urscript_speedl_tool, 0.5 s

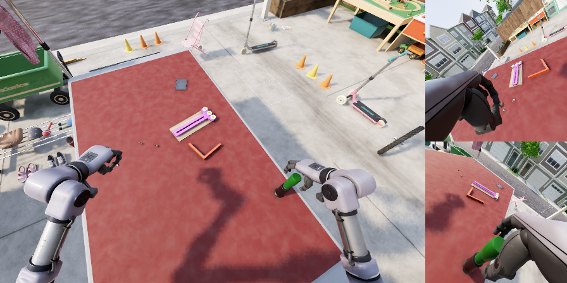R 327 671 243, -4 100 -2, -45 0 90, 68, tips 15 5 124, 24 89 125, 5 88 125, -11 40 66, -27 38 59. L -361 599 281, 0 97 26, -34 24 -91, 0, tips 15 -39 108, 21 -51 109, 5 -45 63, -12 -42 56, -28 -41 51. Base. Head 0 58. Camera 1627, 0 85 53, 100 0 0

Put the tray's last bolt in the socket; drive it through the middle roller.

speedl(in_tool([-0.001, 0.000, 0.024, 0.00, 0.01, 0.00]), a=5) # right
rq_move(74) # right
set_thumb([0.000, 0.000, 0.000]) # right
set_index([0.000, 0.000, 0.000]) # right
set_middle([0.000, 0.000, 0.000]) # right
set_ring([0.000, 0.000, 0.000]) # right
set_little([0.000, 0.000, 0.000]) # right
speedl(in_tool([0.000, 0.000, 0.000, 0.00, 0.00, 0.00]), a=5) # left
rq_move(254) # left
set_thumb([0.000, 0.000, 0.000]) # left
set_index([0.000, 0.000, 0.000]) # left
set_middle([0.000, 0.000, 0.000]) # left
set_ring([0.000, 0.000, 0.000]) # left
set_little([0.000, 0.000, 0.000]) # left
set_base([0.000, 0.000, 0.000])
set_head([0.00, 0.00])
